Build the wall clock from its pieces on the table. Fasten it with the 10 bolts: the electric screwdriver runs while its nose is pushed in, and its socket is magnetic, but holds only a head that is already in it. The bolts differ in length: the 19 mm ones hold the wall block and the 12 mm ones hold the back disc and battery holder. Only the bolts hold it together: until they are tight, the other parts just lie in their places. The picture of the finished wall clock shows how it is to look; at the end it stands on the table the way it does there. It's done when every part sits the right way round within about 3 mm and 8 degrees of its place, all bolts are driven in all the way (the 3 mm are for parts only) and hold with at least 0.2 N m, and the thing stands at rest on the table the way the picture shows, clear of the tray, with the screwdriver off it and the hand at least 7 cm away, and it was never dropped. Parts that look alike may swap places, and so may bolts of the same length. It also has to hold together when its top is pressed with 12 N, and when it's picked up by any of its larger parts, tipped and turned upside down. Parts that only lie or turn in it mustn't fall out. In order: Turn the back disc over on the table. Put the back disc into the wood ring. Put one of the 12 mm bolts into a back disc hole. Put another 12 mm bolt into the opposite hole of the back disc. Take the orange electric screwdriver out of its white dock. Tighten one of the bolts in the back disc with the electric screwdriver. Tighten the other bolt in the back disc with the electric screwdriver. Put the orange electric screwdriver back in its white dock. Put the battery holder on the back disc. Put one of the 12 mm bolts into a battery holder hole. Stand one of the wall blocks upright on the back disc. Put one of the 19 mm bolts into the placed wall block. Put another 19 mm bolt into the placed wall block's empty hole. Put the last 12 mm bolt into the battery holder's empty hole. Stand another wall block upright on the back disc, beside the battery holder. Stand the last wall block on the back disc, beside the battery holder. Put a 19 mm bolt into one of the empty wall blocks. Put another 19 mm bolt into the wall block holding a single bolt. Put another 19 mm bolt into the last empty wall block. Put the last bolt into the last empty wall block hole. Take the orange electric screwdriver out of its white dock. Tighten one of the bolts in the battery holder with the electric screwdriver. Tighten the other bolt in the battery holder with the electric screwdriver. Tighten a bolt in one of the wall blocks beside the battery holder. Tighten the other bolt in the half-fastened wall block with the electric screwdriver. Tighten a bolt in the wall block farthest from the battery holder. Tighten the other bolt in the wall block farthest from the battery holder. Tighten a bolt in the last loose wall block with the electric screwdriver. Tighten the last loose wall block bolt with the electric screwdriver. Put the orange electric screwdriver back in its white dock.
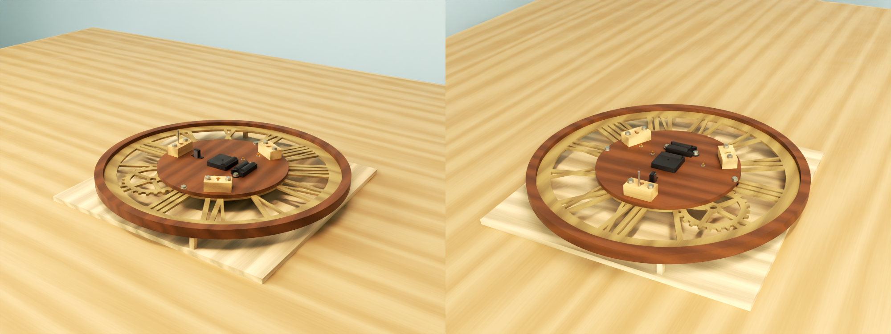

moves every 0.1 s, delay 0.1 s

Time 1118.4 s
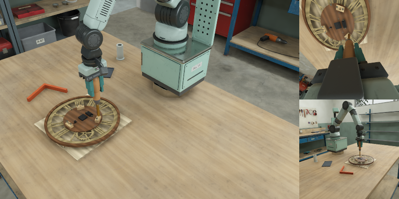C538 R453656461500600500569500573034e492532490

hold
hold
hold
R501504500
hold
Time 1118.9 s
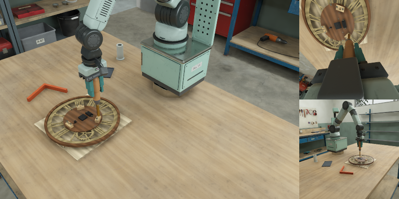C538 R453657461500600500569500573034e492532490

hold
hold
hold
hold
R500504500
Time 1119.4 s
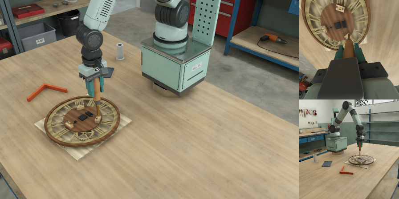C538 R453657461499600500569500572034e492532490

hold
hold
hold
hold
hold
